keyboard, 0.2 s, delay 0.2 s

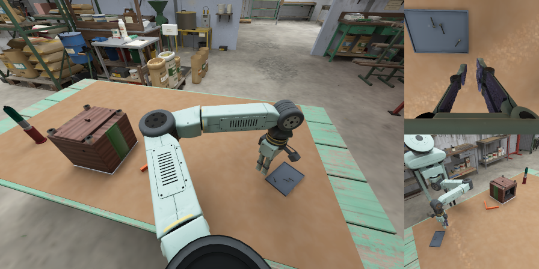R 246 503 352, 2 100 -3, -78 0 -62, 20. Base. Head 14 43. Camera 579, 0 68 73, 100 0 0

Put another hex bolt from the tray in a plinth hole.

> d20 f11 s12 e14
